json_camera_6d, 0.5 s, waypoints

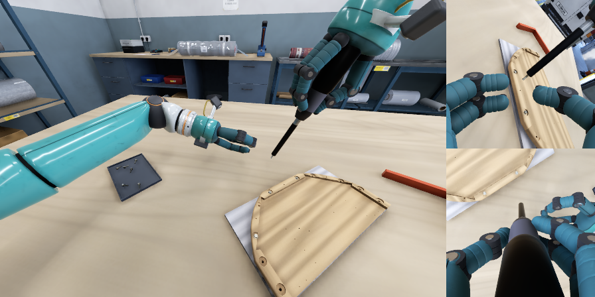R 158 -81 268, -32 74 59, -95 -22 -23, 18, tips 0 -17 144, 12 19 146, -12 18 146. L 71 -6 354, 94 32 8, 11 -7 -99, 22, tips 0 20 129, 12 -19 131, -12 -19 130. Base. Head 12 36. Camera 298, 0 -81 -59
{"right": {"position": [0.158, -0.081, 0.268], "rotation": [0.044, 0.630, -0.775, -0.948, -0.218, -0.232], "gripper": 0.018, "thumb": [0.000, -0.017, 0.144], "index": [0.012, 0.019, 0.146], "middle": [-0.012, 0.018, 0.146]}, "left": {"position": [0.071, -0.006, 0.354], "rotation": [0.315, -0.944, 0.101, 0.107, -0.071, -0.992], "gripper": 0.022, "thumb": [0.000, 0.020, 0.129], "index": [0.012, -0.019, 0.131], "middle": [-0.012, -0.019, 0.130]}, "base": [0.000, 0.000, 0.000], "head": [0.205, 0.629]}

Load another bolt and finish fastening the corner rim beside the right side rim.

{"right": {"position": [0.082, -0.031, 0.218], "rotation": [0.050, 0.574, -0.817, -0.999, 0.021, -0.047], "gripper": 0.004, "thumb": [0.000, 0.011, 0.129], "index": [0.012, -0.007, 0.133], "middle": [-0.012, -0.004, 0.137]}, "left": {"position": [0.005, -0.022, 0.249], "rotation": [0.265, -0.897, -0.354, 0.058, 0.382, -0.923], "gripper": 0.048, "thumb": [0.000, 0.033, 0.130], "index": [0.012, -0.032, 0.131], "middle": [-0.012, -0.032, 0.131]}, "base": [0.000, 0.000, 0.000], "head": [0.204, 0.629]}
